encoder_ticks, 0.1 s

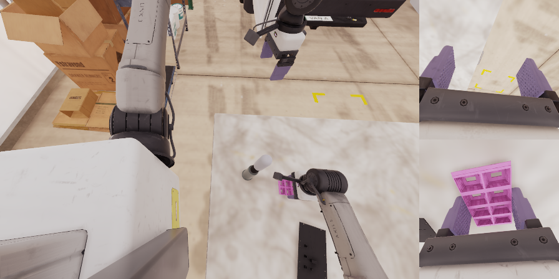R joints 79 3 -100 79 -99 77 -89, 507 80 785, -1 0 -100, 23 97 0, 61. L joints -15 116 22 112 115 -85 29, 411 432 1082, 0 -1 -100, 0 100 -1, 94. Torso joints 252. Base. Camera 168 60 1379, 5 42 -91, 99 -12 0
2948,2082,908,2941,925,2928,1035,61,1872,3364,2298,3321,3353,1078,2382,94,252,0,0,2048

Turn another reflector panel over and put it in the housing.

2949,2083,908,2943,926,2929,1035,55,1872,3364,2298,3321,3353,1078,2382,94,252,0,0,2048
